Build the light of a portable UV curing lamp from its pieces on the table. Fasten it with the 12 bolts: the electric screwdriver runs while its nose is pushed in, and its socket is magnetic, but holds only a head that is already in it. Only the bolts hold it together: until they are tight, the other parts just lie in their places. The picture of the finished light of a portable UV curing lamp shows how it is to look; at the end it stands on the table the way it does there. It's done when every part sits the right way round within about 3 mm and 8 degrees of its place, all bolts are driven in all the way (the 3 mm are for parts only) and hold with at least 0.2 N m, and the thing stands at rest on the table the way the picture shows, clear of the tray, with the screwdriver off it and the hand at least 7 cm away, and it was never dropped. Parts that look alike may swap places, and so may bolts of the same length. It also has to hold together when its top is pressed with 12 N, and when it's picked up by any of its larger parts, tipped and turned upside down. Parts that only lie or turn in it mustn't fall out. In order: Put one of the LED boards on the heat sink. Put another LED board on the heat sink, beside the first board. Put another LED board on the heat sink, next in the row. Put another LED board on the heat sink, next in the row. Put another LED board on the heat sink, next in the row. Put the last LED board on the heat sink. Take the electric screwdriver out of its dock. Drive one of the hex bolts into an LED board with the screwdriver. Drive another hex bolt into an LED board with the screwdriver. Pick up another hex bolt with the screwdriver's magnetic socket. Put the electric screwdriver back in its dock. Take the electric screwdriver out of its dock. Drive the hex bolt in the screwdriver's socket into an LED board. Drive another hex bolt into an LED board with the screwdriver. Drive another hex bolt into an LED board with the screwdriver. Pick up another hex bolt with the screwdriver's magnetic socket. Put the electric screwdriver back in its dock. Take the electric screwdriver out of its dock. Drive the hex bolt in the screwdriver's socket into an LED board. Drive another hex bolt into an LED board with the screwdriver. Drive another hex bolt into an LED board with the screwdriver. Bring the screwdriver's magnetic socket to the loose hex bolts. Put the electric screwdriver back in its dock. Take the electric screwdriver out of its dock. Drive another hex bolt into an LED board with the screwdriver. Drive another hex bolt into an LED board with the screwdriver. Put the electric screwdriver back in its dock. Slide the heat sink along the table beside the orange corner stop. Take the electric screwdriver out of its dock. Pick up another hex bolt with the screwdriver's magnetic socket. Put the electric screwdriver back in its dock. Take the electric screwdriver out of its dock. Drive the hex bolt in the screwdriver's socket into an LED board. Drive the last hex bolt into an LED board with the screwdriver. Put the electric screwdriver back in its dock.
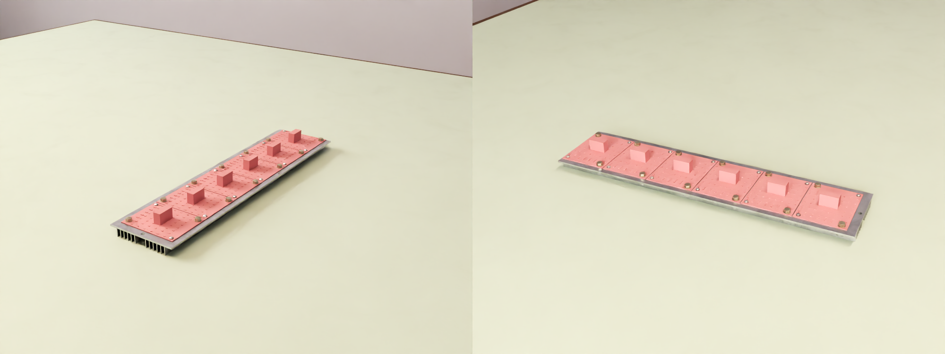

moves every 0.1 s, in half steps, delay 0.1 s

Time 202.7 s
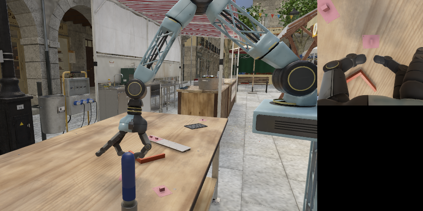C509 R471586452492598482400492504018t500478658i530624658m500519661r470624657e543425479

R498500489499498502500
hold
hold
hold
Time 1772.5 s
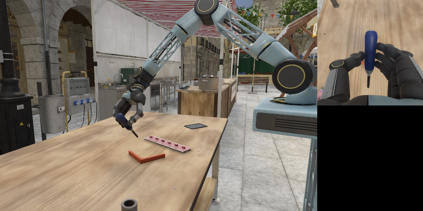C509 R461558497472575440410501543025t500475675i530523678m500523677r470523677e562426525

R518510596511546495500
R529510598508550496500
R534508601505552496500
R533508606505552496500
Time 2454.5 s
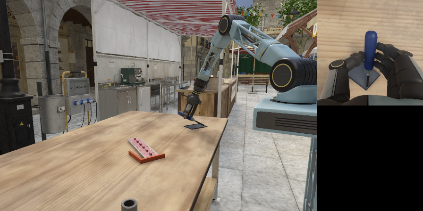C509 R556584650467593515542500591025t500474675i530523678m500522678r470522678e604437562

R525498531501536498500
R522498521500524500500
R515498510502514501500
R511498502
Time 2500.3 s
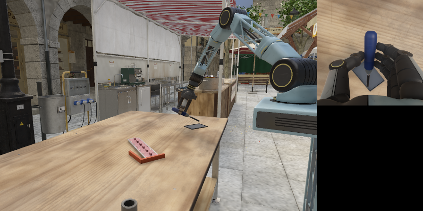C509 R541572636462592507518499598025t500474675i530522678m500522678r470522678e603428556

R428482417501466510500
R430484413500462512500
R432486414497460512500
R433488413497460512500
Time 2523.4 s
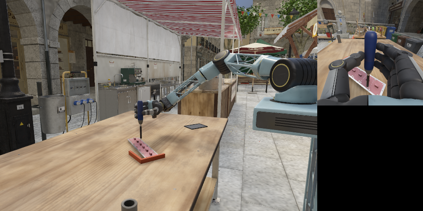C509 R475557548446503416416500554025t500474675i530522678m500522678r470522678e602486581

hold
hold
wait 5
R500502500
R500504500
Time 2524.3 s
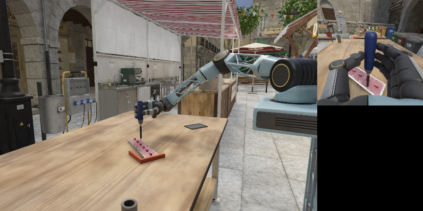C509 R475558548446503416416500554025t500474675i530522678m500522678r470522678e602486581

R502504501
R502502501
R500504500
R500504500
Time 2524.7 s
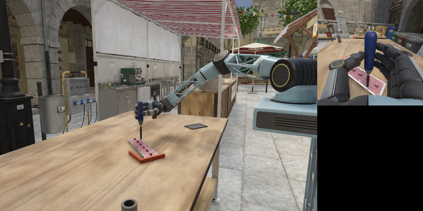C509 R476559548446503416416500554025t500474675i530522678m500522678r470522678e602487581

R500504500
R500498500
hold
hold
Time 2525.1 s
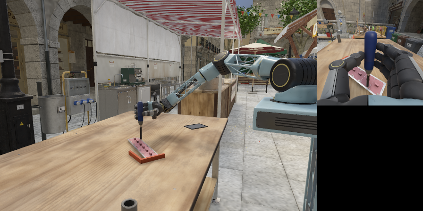C509 R475559548446503416416500554025t500474675i530522678m500522678r470522678e602488581

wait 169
Rr500485495
hold
hold
hold
hold
hold
R500496500
hold
hold
R500500500
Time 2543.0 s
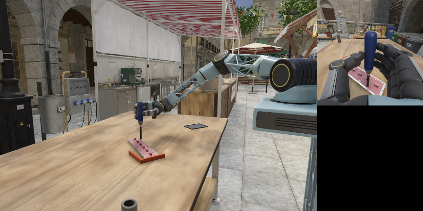C509 R475559548446503416416500554025t500474675i530522678m500522678r470522678e602487581

R500504500
R498506499
R498504499
R501502498
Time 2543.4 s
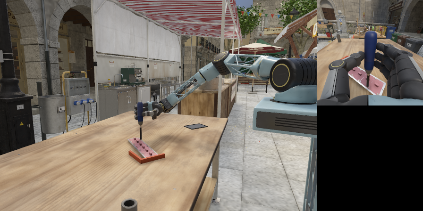C509 R475560548446503416416500554025t500474675i530522678m500522678r470522678e602488581

R501502498
R501502498
R500502500
R500498500
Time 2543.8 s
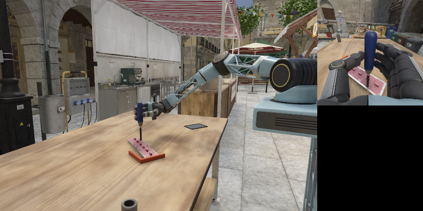C509 R475560548446503416416500554025t500474675i530522678m500522678r470522678e602489581

hold
hold
hold
Rm500487496
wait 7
R500500500
R500502500
R502506501i500485495
R502508501
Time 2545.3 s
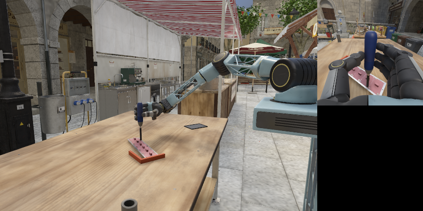C509 R475560548446503416416500554025t500474675i530522678m500522678r470522678e602489581

hold
hold
hold
R500506500
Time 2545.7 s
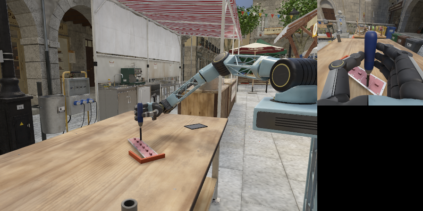C509 R475561548446502416416500554025t500474675i530522678m500522678r470522678e602489581

hold
hold
hold
R500506500
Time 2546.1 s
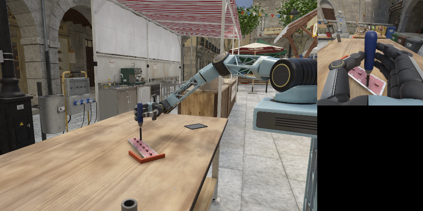C509 R475561548446502416416500554025t500474675i530523678m500522678r470522678e601489581

hold
hold
hold
R500506500
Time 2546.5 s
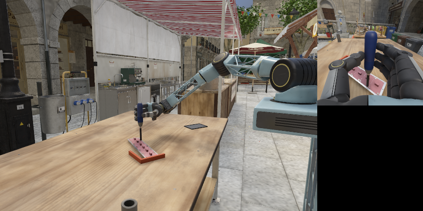C509 R475561548446502416416500554025t500474675i530523678m500522678r470522678e601489581

hold
hold
R503506499
hold
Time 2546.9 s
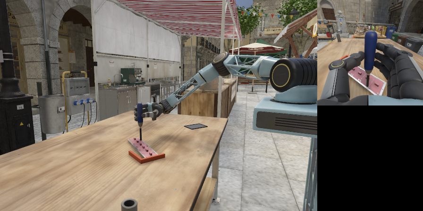C509 R475561548446502416416500554025t500474675i530523678m500522678r470522678e601490581

R500506500
R500506500
hold
hold
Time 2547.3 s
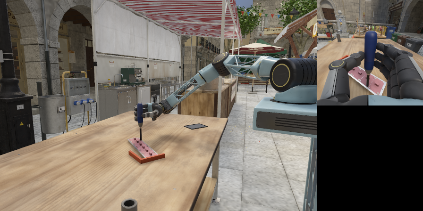C509 R475561548446502416416500554025t500474675i530523678m500522678r470522678e601490581

R500506500
hold
hold
R500506500
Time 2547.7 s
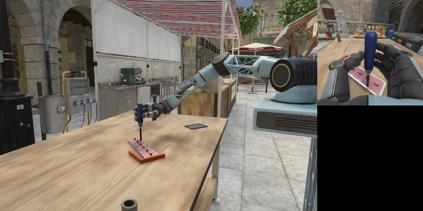C509 R475561548446502416416500554025t500474675i530523678m500522678r470522678e601490581

hold
hold
R501506498
hold
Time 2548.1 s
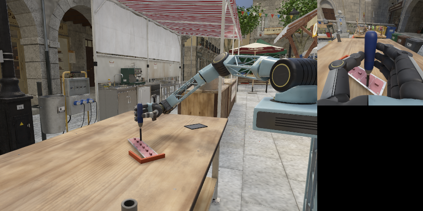C509 R475562548446502416416500554025t500474675i530523678m500522678r470522678e601490581

R502506501
Rm500485495r500483494
R500508500i500483493m500484494r500483493
Ri500484494
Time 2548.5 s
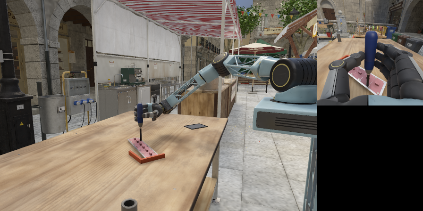C509 R475562548446502416416500554025t500474675i530523678m500523679r470522679e601490581

R500506500m500485495r500484494
Rm500486495
hold
hold
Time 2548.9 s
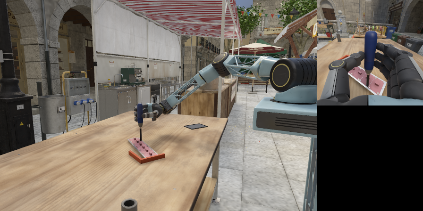C509 R475562548446502416416500554025t500474675i530523678m500522678r470522678e601490581

hold
hold
R500508500
hold
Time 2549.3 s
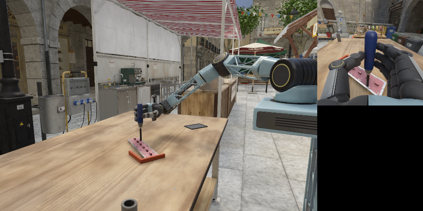C509 R475562548446502416416500554025t500474675i530523678m500522678r470522678e601490581

hold
hold
hold
hold
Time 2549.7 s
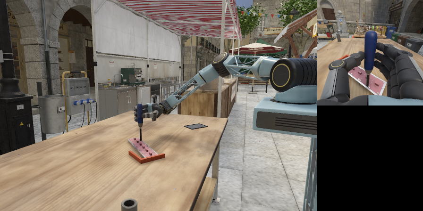C509 R475562548446502416416500554025t500474675i530523678m500522678r470522678e601490581

hold
hold
hold
hold
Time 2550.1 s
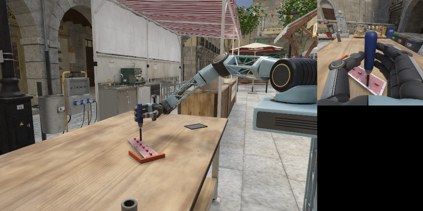C509 R475562548446502416416500554025t500474675i530523678m500522678r470522678e601490581

hold
hold
hold
Re522528510
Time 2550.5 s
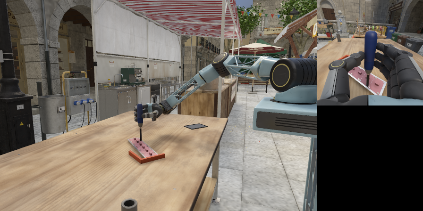C509 R475562548446502416416500554025t500474675i530523678m500522678r470522678e601490581

hold
R503506502
hold
hold
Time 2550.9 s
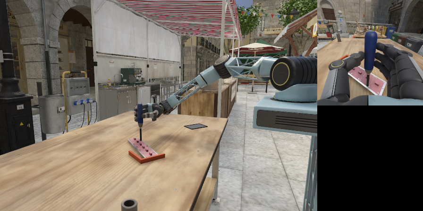C509 R475562548446502416416500554025t500474675i530523678m500522678r470522678e604494583

hold
hold
hold
hold
